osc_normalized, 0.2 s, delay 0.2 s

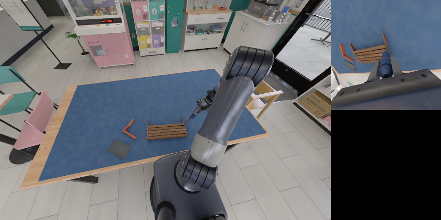R 419 -181 191, 4 40 -92, -10 -91 -40, 30. Base. Camera 14 137 835, 59 -12 -80, -20 -98 0

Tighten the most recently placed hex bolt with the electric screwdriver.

[-0.017, 0.093, 0.057, -0.128, 0.018, -0.001, 1.00, 0.000, 0.000, 0.000]
